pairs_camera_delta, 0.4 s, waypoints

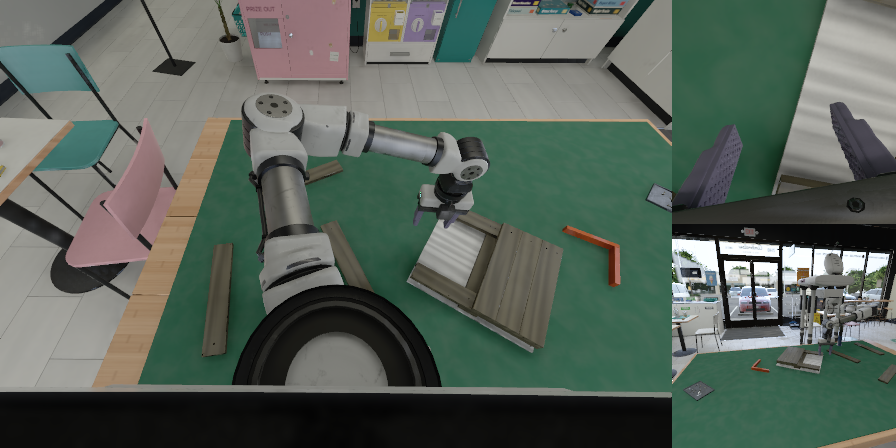R 252 -6 687, 1 53 85, 99 9 -6, 69. Base. Camera 664, 0 -53 -85

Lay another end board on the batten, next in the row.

position x=-169 y=-12 z=+7 rotation rx=-0.4 ry=-10.7 rz=-16.2 grip=+3 | base forward=+0 left=+0 turn_left=+0.0
